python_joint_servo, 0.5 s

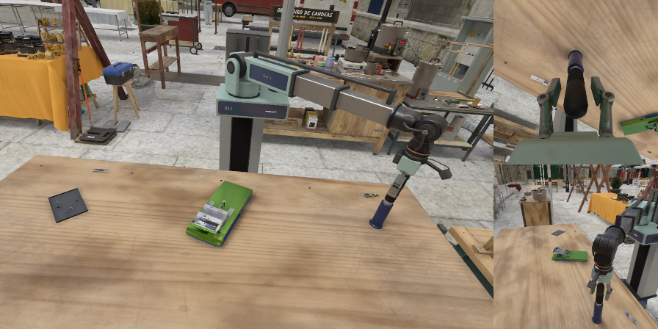R joints -44 90 162 162 -1 -90 -1, 619 536 177, 0 -1 -100, 70 -72 1, 54. Torso joints 670. Base. Camera 1270 -1 686, -82 3 -57, -1 100 8
arm.servo_j([-0.759, 1.577, 0.162, 0.162, -0.010, -1.576, -0.010])
arm.gripper.move(0.054)
torso.move(0.670)
base.move(0.000, 0.000, 0.000)

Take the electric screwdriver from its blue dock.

arm.servo_j([-0.759, 1.562, 0.162, 0.162, -0.010, -1.560, -0.010])
arm.gripper.move(0.013)
